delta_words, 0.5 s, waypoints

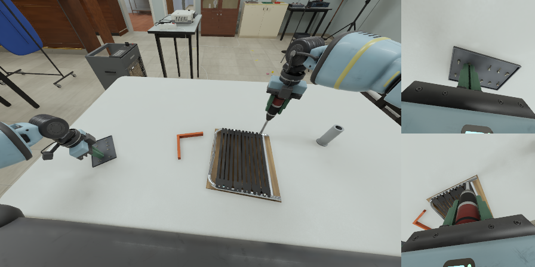R 297 350 426, -2 100 -3, 92 0 -39, 37. L -446 512 310, 15 98 10, -56 0 83, 2. Base. Head 5 50. Camera 529, 0 76 65, 100 0 0

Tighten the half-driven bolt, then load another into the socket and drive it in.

R left 10 up 17 near 40 close 12 L right 35 up 26 near 4 tipnear 6 ccw 13 tipleft 6 close 2 B500500500
